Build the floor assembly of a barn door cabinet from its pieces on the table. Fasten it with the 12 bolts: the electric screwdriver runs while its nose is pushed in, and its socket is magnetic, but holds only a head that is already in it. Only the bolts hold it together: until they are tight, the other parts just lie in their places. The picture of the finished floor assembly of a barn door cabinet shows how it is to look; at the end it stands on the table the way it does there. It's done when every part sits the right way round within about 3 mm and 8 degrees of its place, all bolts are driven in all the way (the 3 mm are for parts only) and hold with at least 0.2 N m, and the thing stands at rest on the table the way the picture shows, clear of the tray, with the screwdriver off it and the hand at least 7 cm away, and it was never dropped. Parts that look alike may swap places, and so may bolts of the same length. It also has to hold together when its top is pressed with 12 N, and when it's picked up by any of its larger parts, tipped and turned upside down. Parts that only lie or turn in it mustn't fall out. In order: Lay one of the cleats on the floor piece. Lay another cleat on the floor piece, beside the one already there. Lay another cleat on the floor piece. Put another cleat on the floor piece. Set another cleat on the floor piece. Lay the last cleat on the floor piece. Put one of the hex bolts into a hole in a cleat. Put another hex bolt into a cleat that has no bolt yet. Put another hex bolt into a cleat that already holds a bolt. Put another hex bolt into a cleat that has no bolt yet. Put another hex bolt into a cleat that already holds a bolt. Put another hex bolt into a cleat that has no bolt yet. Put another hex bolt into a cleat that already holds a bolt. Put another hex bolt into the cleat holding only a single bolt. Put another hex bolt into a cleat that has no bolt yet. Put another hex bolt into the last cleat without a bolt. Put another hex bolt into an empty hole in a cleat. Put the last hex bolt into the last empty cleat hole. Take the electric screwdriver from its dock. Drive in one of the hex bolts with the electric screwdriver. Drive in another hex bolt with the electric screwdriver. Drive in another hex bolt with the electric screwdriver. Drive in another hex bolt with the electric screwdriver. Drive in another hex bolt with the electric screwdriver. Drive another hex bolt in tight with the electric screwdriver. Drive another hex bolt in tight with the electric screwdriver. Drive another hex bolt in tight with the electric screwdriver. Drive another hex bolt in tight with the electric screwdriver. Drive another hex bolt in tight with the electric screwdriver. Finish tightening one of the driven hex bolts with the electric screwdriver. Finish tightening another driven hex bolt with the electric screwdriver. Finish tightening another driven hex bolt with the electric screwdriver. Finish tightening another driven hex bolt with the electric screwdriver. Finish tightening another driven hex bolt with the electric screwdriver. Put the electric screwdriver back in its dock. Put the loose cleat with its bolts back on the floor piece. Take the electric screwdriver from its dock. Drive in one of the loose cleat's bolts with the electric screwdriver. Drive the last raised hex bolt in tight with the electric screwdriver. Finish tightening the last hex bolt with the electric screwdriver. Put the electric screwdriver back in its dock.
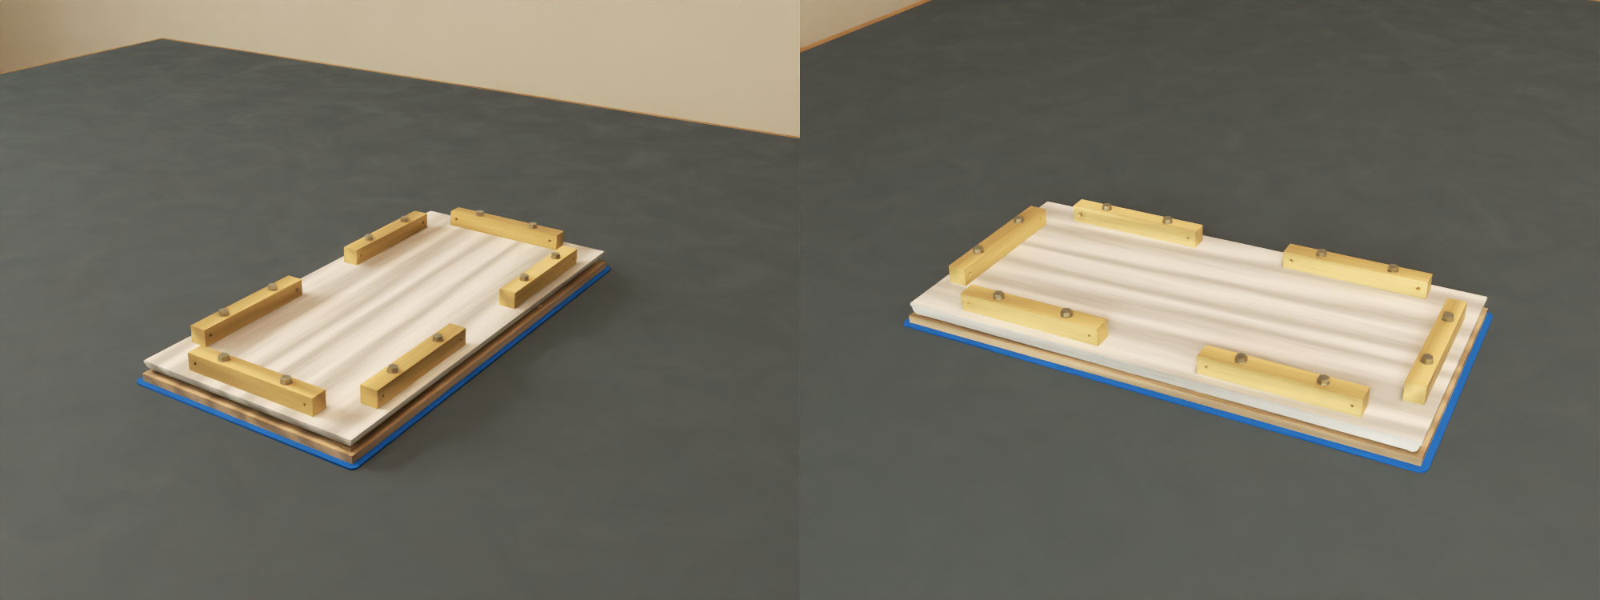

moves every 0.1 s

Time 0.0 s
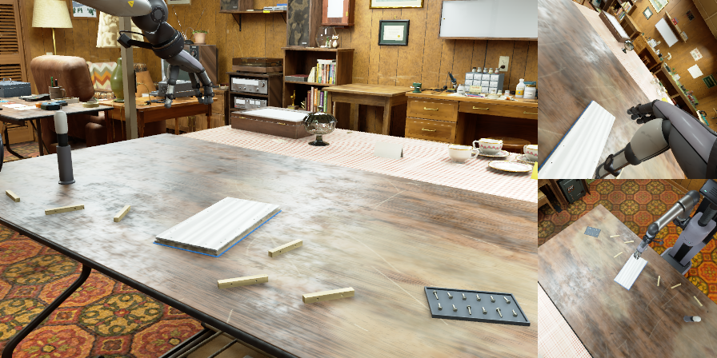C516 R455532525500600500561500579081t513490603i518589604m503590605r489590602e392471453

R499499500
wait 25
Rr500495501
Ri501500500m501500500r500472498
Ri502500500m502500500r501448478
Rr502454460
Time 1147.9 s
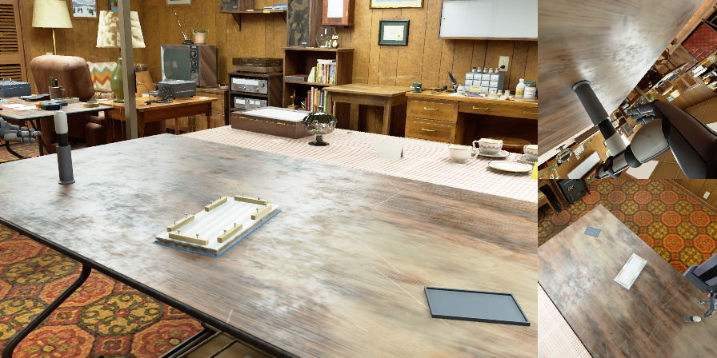C516 R338567601584516551446531578081t513490603i518589604m503590605r490590602e330481544

R481508517
R490504509500500500500
R495501504
hold
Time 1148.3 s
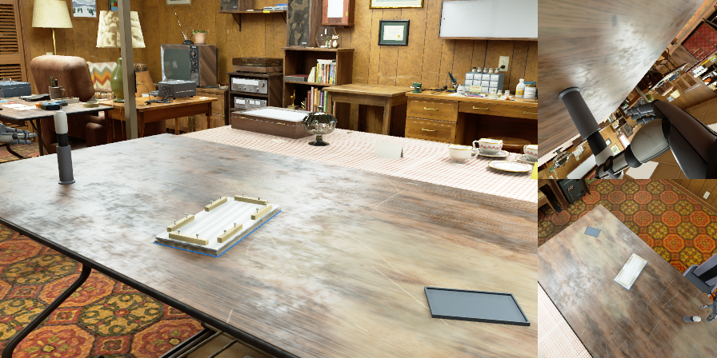C516 R332570607584516551446531578081t513490603i518589604m503590605r490590602e330485546

hold
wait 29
R502500501
R506499504
R514499509
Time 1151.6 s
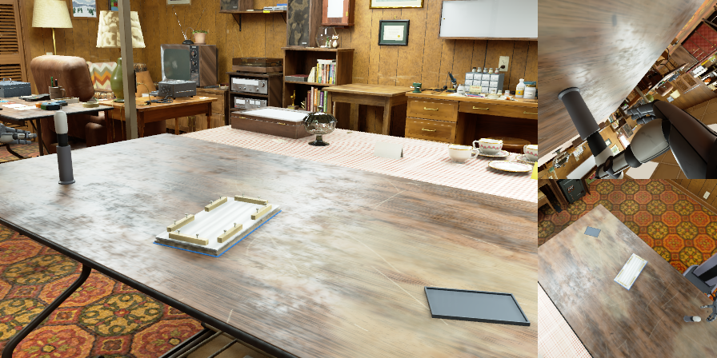C516 R332570607584516551446531578081t513490603i518589604m503590605r490590602e330485546

R522499515
R528499519e514503496
R531498522
R532498522
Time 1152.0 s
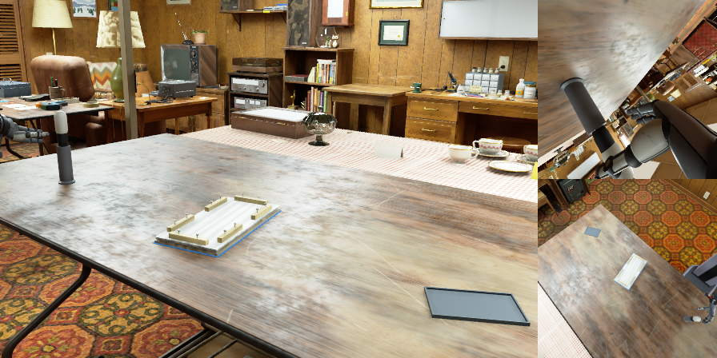C516 R340570612584516551446531578081t513490603i518589604m503590605r490590602e334486546

R532499521
R532499520
R532500519
R530500518e515508498
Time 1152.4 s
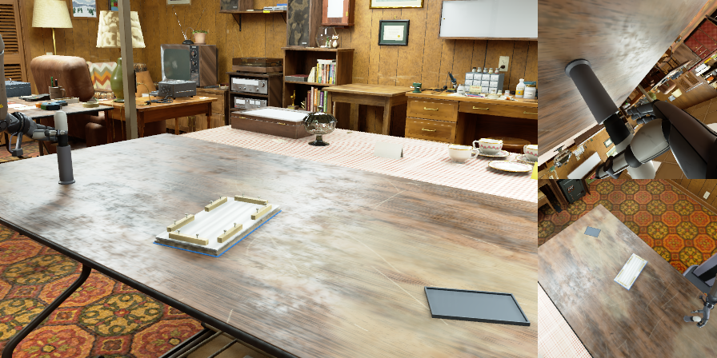C516 R350569619584516551446531578081t513490603i518589604m503590605r490590602e337487545

R528500516
R523500513
R518500511
R512500508
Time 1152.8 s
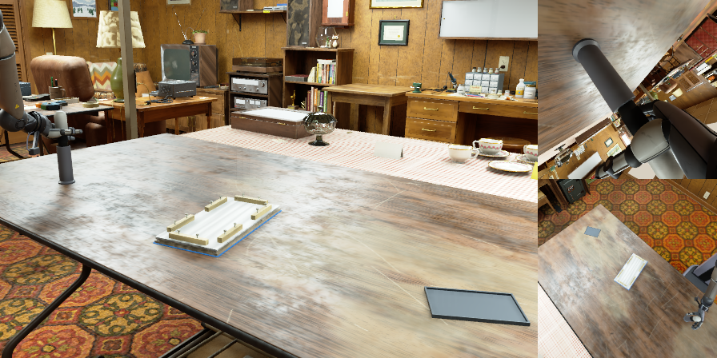C516 R358570624584516551446531578081t513490603i518589604m503590605r490590602e341490544

R508499506
hold
hold
hold
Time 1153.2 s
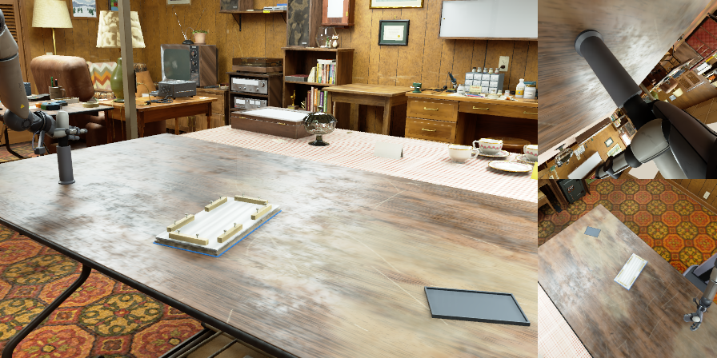C516 R360570625584516551446531578081t513490603i518589604m503590605r490590602e342491544

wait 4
Rt501502501i500495502m500499500
Rt506516503i500471500m500483499r500493501
Rt511539500i499447482m501454484r500465497
Rt512555488i499452455m501448461r502442470
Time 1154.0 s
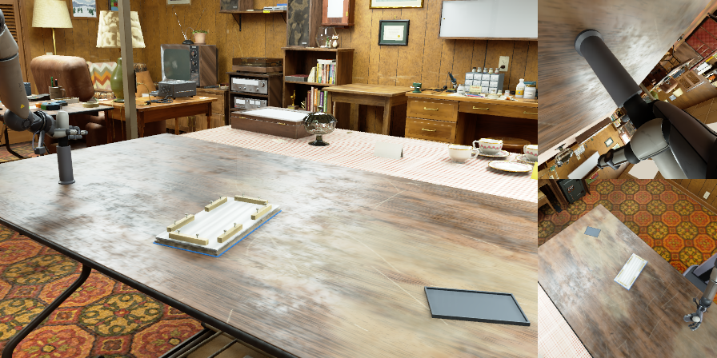C516 R360570625584516551446531578044t518506606i519557604m504568603r490578603e342491544

Rt510544484i498478453m501465452r502453453
Rm500489466r502478456
Rt502513490i501504488m500499487
Rt502509492i501504490m500500489r500500488
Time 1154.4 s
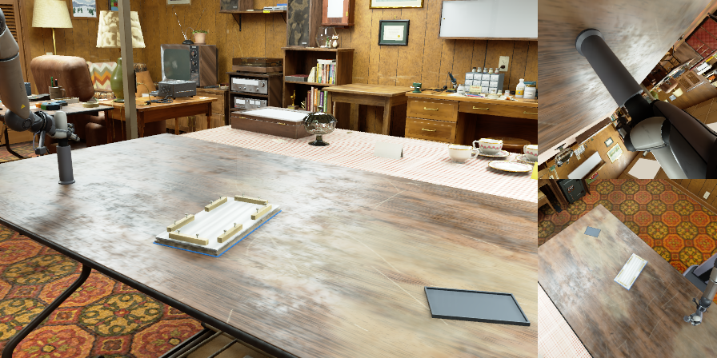C516 R361570625584516551446531578000t528547592i517532564m504533566r492530564e342491544

Rt501508492i501504489m500500488r500501487
Rt500507493m501501487r500502486
R498496500t500506495i501505488m501502486r500502484
R497491500t499505496i500506487m500502485r500503484
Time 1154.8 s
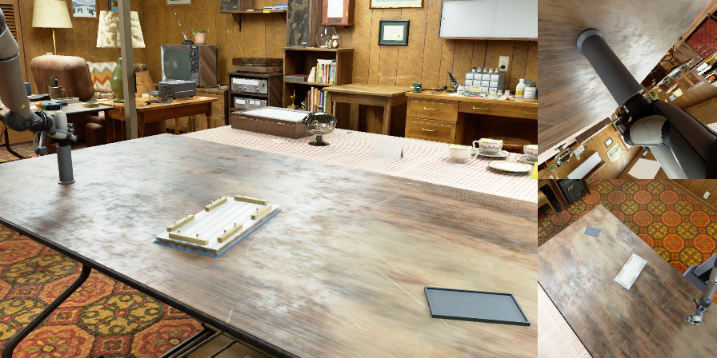C516 R361570625584516551446531578000t530553585i517532563m505532565r492530562e342491544

R497481500t499505496i500506486m500503484r500503483
R496471500i500507486m500504484r500504482
R497462500t499505496m500504483r500505481e495474485
R498455500t498505497m500505482
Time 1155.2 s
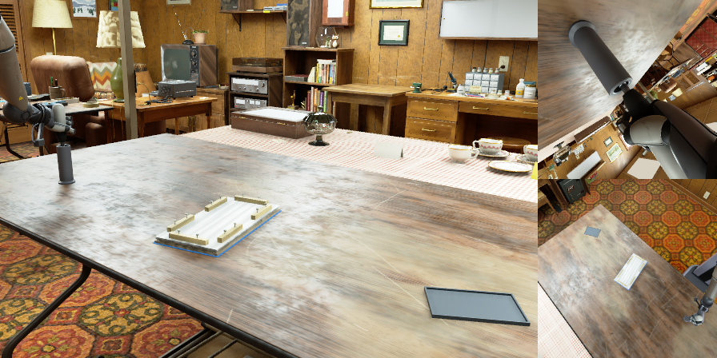C516 R360563625584516551446532578000t529554584i517531562m505532564r492530562e340485542

R498451500t498506497r499505480
R499450500i500507486
R499451500m500505481r500505479
R500456500t499506497e491475481
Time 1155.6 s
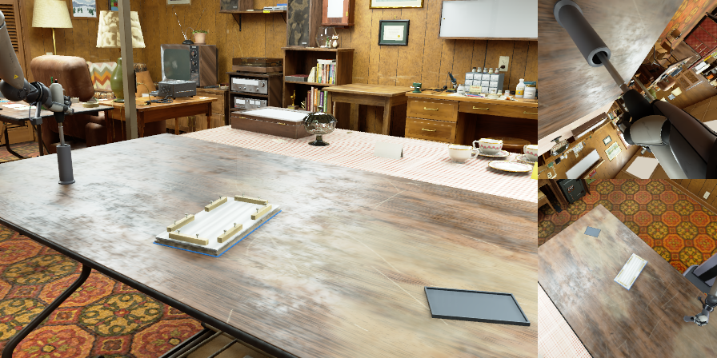C516 R360548625584516551446532578000t529555584i517531562m504531564r492530561e337476536

R499464500i501507485r500505478
R499474500t499506498m500505481
Rm500505480r500505477
hold
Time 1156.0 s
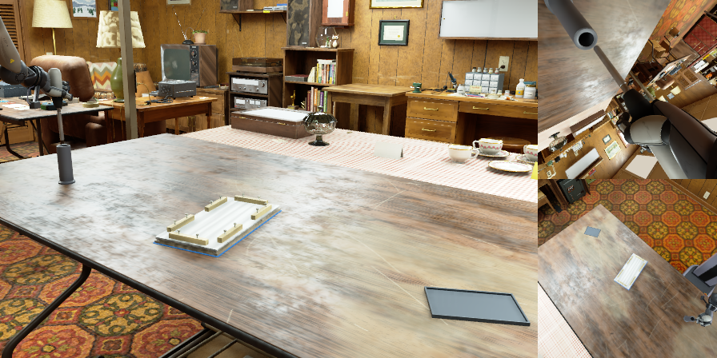C516 R360539626584516551446531578000t529554586i517532562m505530563r492529561e335470532

Rt498506496
Ri500506484
Rm500506479
hold
Rt498507496
Rm500506479
Rt498507495i500506483
Rm500506478
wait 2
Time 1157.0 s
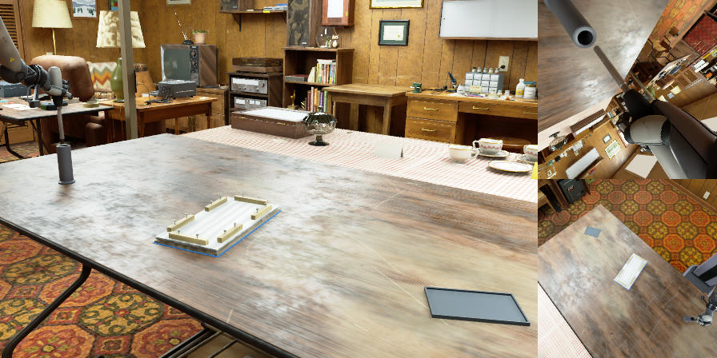C516 R360539626584516551446531578000t529555585i517531561m505529563r492528561e335470532

Rm500506478
Ri501506482
hold
hold
Rt497507495
Ri500506482
hold
Ri500505481
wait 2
Rt498507496
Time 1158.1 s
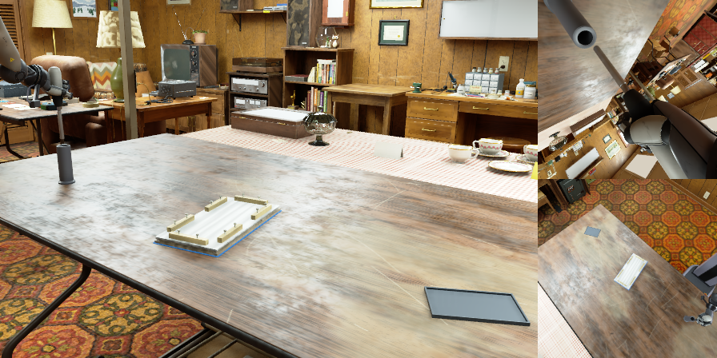C516 R360539626584516551446531578000t529555585i517530560m505529563r492528561e335470532

Rm499506478
hold
hold
hold
Rm500506478
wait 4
Rt498508494 B501497500
B503489500
R500498499500500501500 B506476500
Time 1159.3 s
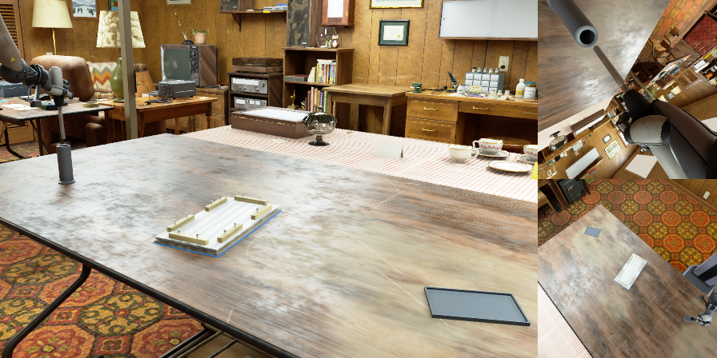C516 R362538625584516551447532578000t529555585i517530560m504529563r492528561e336470531

Rt498508495 B510463500
B514451500
B516443500
B517438500
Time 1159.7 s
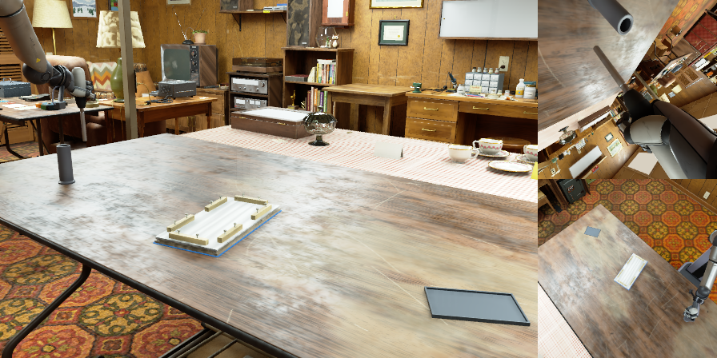C516 R383538617584516551446531578000t529554586i517530560m504529563r492528561e354470524

B517437500
B517439500
B516444500
Rt498509495i499506481 B513452500
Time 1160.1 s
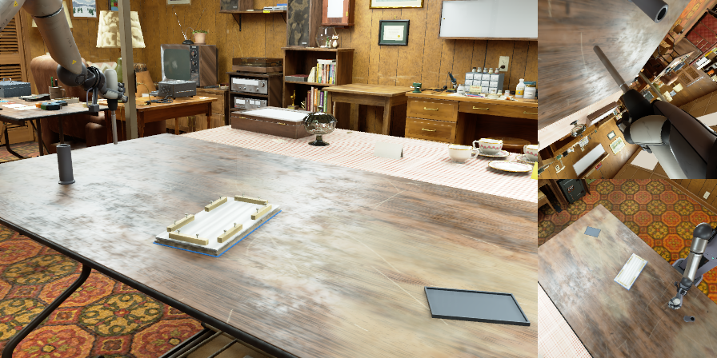C516 R407538607584516551446531578000t529554586i517530560m504529563r492528561e379470514

B510463500
B506476500
Rm501506478
hold
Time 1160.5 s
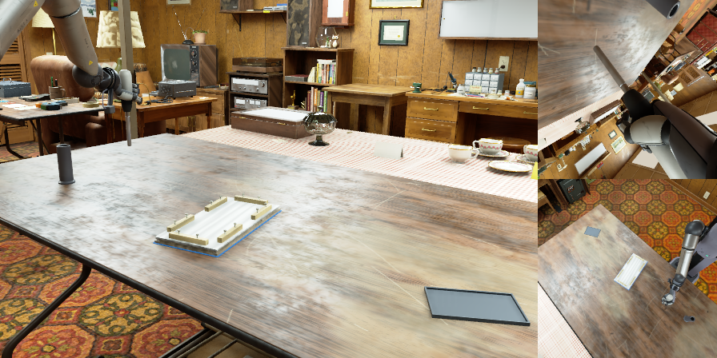C516 R415538604584517551446531578000t529554587i516530560m505529563r492528561e389470510

hold
Rm500506478
Rt497509493
hold
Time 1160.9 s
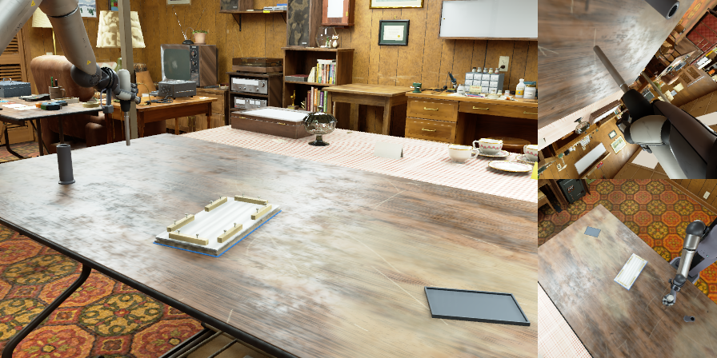C516 R415538604584516551446531578000t529555586i516530560m505529563r492528561e389470510

hold
Rt498509494
hold
hold
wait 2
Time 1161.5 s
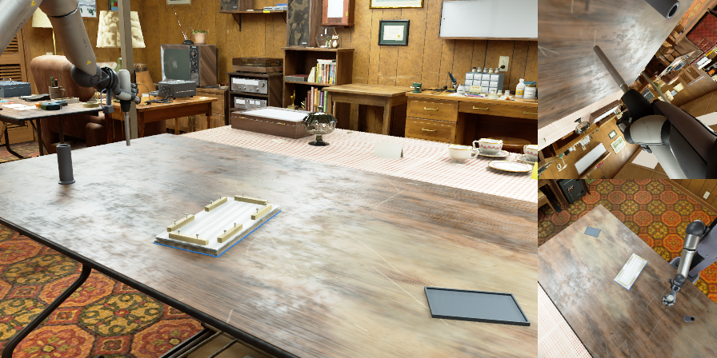C516 R414538604584516551446531578000t530555586i516530560m505529562r492528561e389470510

Rt499509494
hold
hold
hold
hold
Rm499506478
hold
hold
hold
Rm500506478
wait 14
Ri500507481
hold
hold
R502499495
R507500490499501500500
R516501478499503500500
R525503466498504500500m501506478
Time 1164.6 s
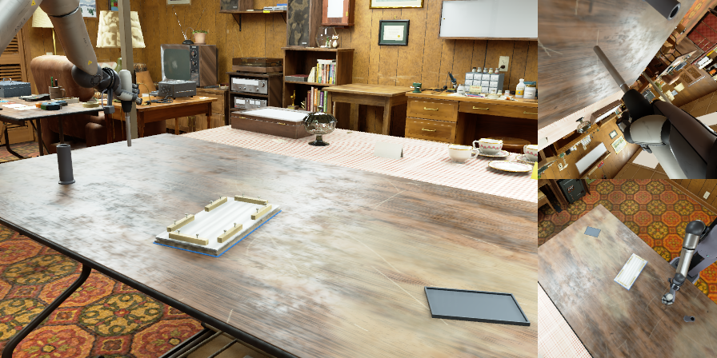C516 R416539602585517550447531579000t530555586i517530560m504529562r492528561e390470509

R532506456498504500500e525494472
R537509449498504500500
R539511447498503500500m500506478
R538512447498503500500
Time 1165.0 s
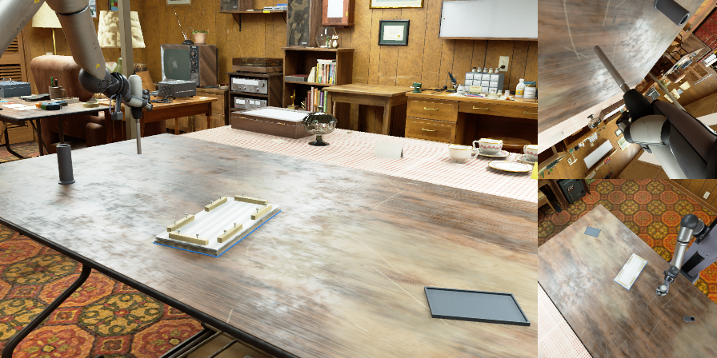C516 R427541587587517547450533580000t530555586i517530560m505529562r492528560e398468499

R538513448499503500500t498508495e533505460
R537515448499503500500
R538515447499503501500
R538515447498503500500
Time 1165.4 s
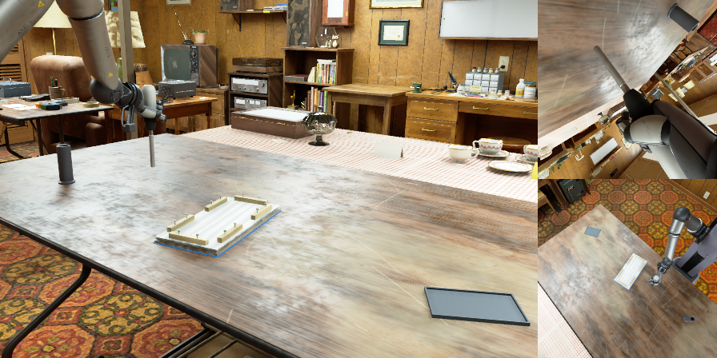C516 R440546571588517544453534581000t530555586i517530560m505529562r492528560e408470487

R538515447e527514452
R537516447498503500500
R537518447
R538519447498503501500
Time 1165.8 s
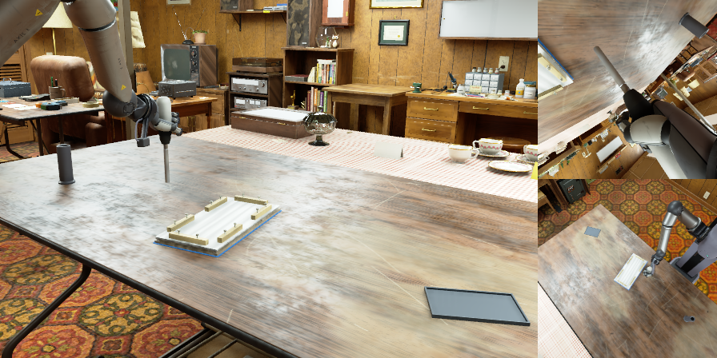C516 R452551554589518541455535582000t530555586i517530560m505529562r492528560e416474472

R537519449498504500500m499506478e516522452
R536518451498504500500
R529516459498504500500
R522514469498504501500
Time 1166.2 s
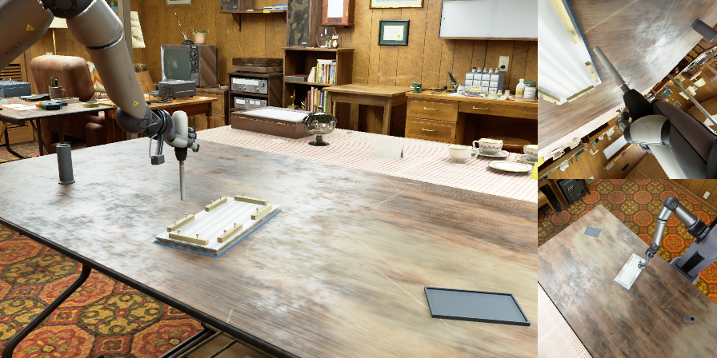C516 R464557538591518538458537583000t530555586i517530560m504529562r492528560e421481457

R513509481i499507482
hold
hold
Rm500507478
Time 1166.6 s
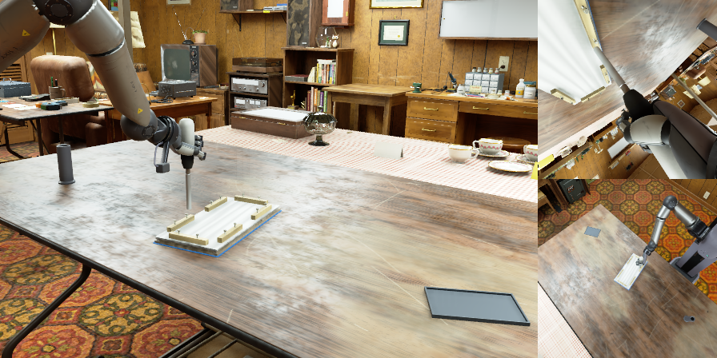C516 R467560533591519535460537584000t530555586i516530560m504529562r492528560e421483454

hold
hold
hold
Rm501507479
R499499500500500500500
Ri500507482
hold
hold
hold
hold
hold
hold
hold
Rm500506478
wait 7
Rt499508495
hold
hold
Rm499507479
hold
hold
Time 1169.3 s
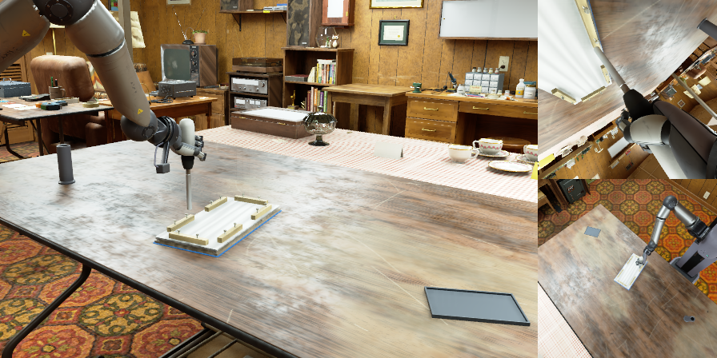C516 R467560533592519535460537584000t531555586i517530560m504529562r492528560e421483454

hold
R498499500
R496502502
R494506503m500507479
R494508504t497508495
R495509503
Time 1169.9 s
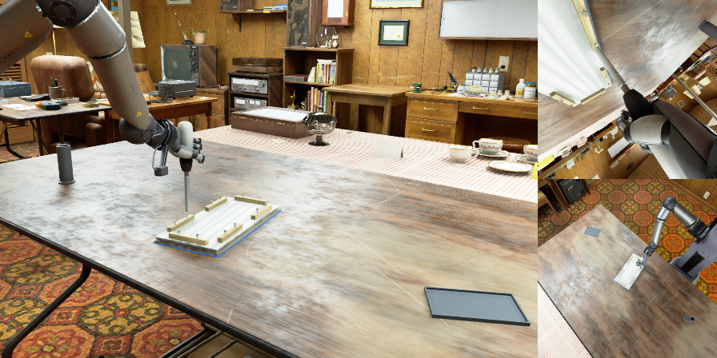C516 R466562534592519535460537584000t531555586i517530560m504529562r492528560e422483456

R497508502
R499508501
R499507501m501507479
R500508500r501506478
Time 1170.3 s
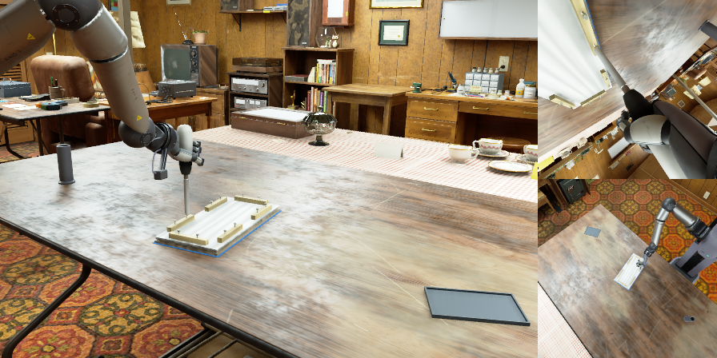C516 R466563534592519535460537584000t531555586i517530560m505529562r492528560e423485457

R500507500
hold
hold
R500500500500500499500
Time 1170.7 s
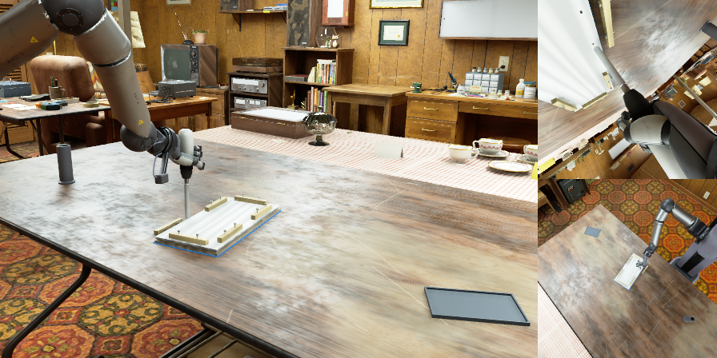C516 R466566534591520535460537584000t531555586i517530560m505529562r492528560e424486457

Rr500506478
hold
Rm500507479
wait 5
R499498501
R499497501m499507479
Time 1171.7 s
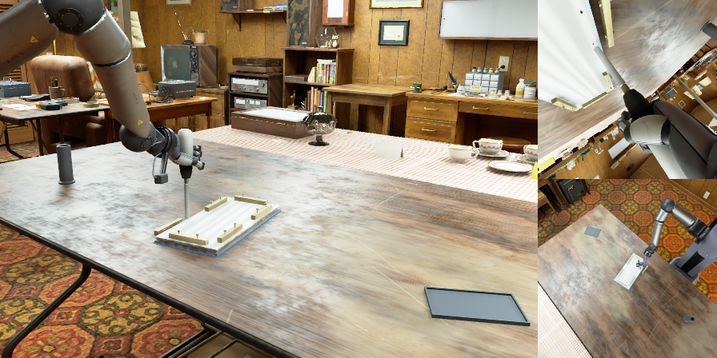C516 R466565534592519535460537584000t531555586i517530560m505529562r492528560e424486457

R499495501
R499494501
R499494500i499507483r499506478
R499495500
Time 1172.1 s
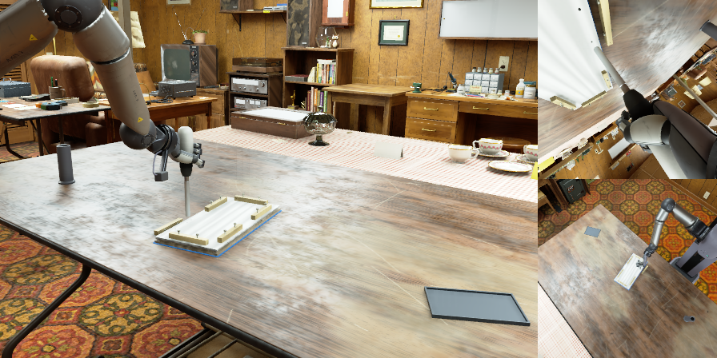C516 R466564534592519535460537584000t531555586i516530560m504529562r492528560e423485457

R499496500m500507479
R499497500
R499497500r500506478
hold
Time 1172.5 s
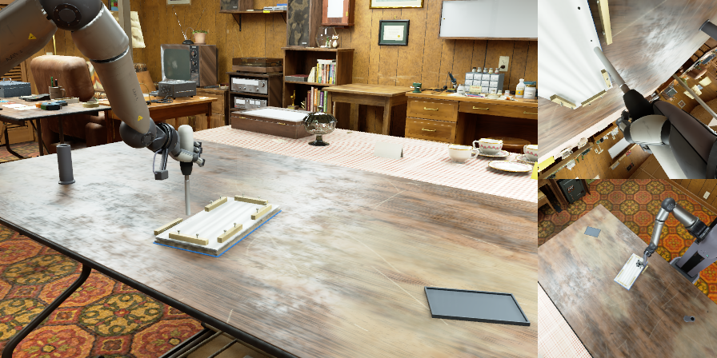C516 R466564534592519535460537584000t530555586i516530560m504529562r492528560e423485457

R498497500
Rm501507479
hold
R499498500r501506478
R499497501
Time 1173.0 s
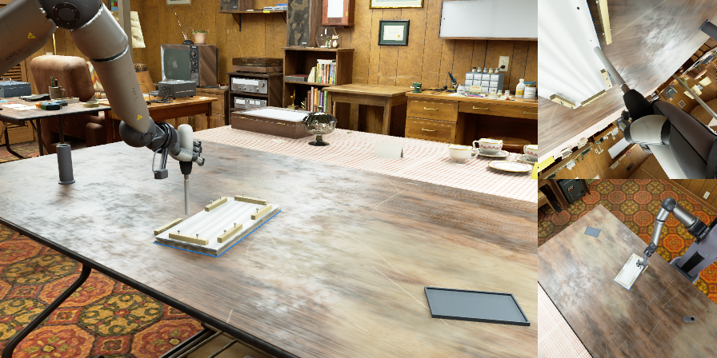C516 R466563534592519535460537584000t530555586i516530560m505529562r492528560e423484457

Rt498507494
hold
R499497500
Ri500507483
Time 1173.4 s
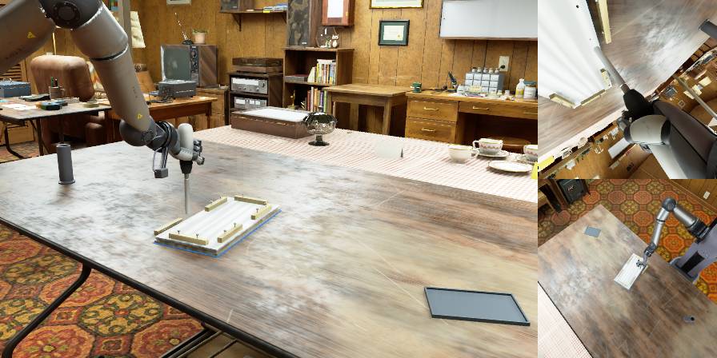C516 R466563534592519535460537584000t530556584i516530560m505529562r492528560e423484457

hold
R499498500t498506496r500506478
R498497500t498506497
R498496501
R498496501m500507479
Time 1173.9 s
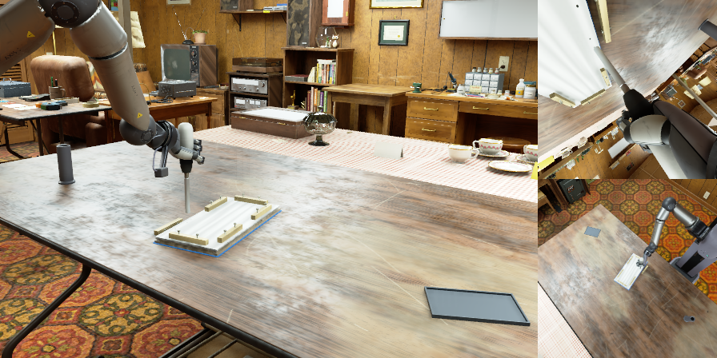C516 R466562534592519535460537584000t531555585i517530560m505529562r492528560e422483457

R498495501
R499495500
R499494500
R499494500
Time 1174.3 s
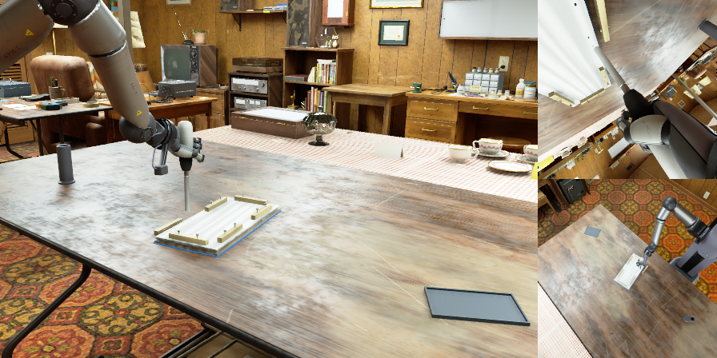C516 R466561534592519535460537584000t531555585i517530560m505529562r492528560e422483457

hold
Rt498506497
hold
R499498500
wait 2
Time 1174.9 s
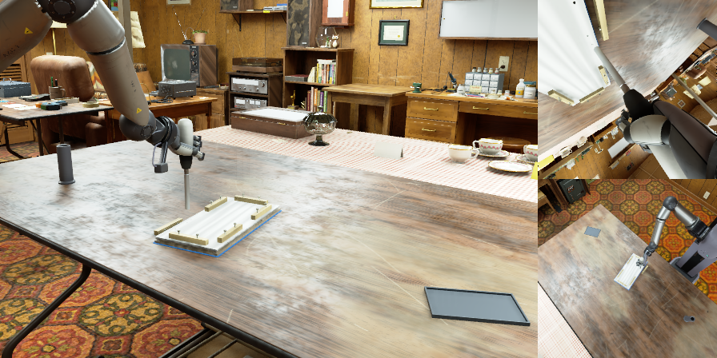C516 R466560534592519535460537584000t531555586i517530560m505529562r492528560e421482456

Rm499507479
hold
hold
hold
hold
Rm500507479
Rt497507495
hold
hold
hold
Rm501507479
hold
Rr499506478
hold
hold
Rt498506497
Rr500506478
hold
hold
Rm500507479
hold
hold
Rr501506478
hold
Rt498507495
hold
hold
hold
Rr500506478
hold
hold
Rt498506496
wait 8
Rm499507479
hold
hold
hold
Rm500507479
hold
hold
hold
Rt498507496
hold
Rm501507479
hold
hold
hold
hold
hold
hold
Rr499506478
Rm500507479
hold
Rr500506478
hold
hold
hold
hold
hold
hold
hold
Rr501506478
hold
hold
hold
hold
hold
Rr500506478
hold
hold
hold
Rm499507479
hold
R500498504
